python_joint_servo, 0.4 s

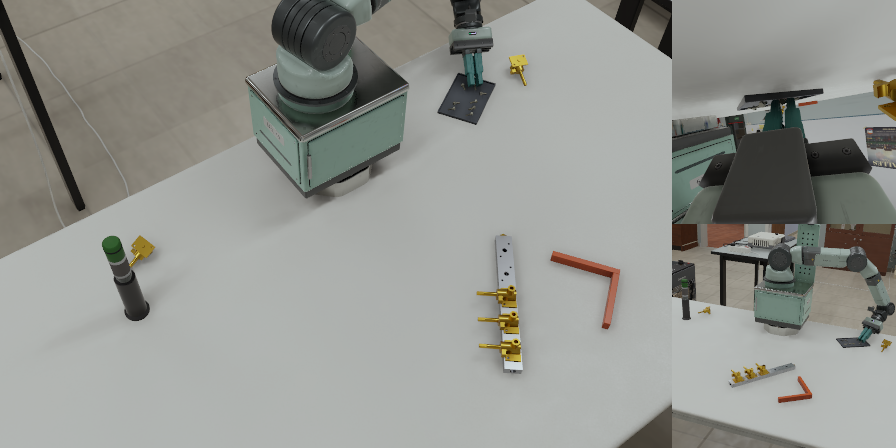R joints -101 81 11 68 -47 85 -16, -4 424 21, 73 -39 -56, 47 88 0, 9. Camera 962 -648 1276, -50 35 -79, 57 82 0
arm.servo_j([-1.762, 1.415, 0.191, 1.192, -0.812, 1.481, -0.285])
arm.gripper.move(0.009)

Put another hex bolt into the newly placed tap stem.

arm.servo_j([-1.758, 1.393, 0.193, 1.214, -0.809, 1.482, -0.286])
arm.gripper.move(0.000)
